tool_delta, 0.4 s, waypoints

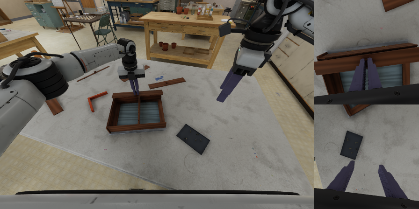R 252 277 294, 0 100 0, 50 0 86, 65. L -127 441 469, 1 100 1, 100 -1 10, 7. Base. Head 0 50. Camera 547, 0 77 64, 100 0 0

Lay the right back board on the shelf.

R500500500500500500500 L499500502500500500493 B500500500
